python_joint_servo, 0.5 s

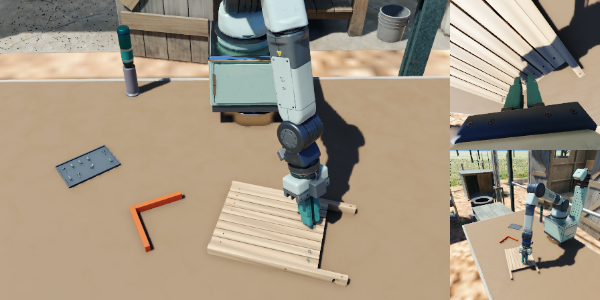R joints -5 55 9 110 -36 0 9, 482 108 48, 23 17 -96, -60 80 0, 13. Camera 1209 -91 915, -74 0 -67, 1 100 0
arm.servo_j([-0.096, 0.953, 0.163, 1.925, -0.633, 0.007, 0.165])
arm.gripper.move(0.013)

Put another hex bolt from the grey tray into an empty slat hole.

arm.servo_j([0.110, 0.878, 0.305, 1.965, -0.659, 0.287, 0.059])
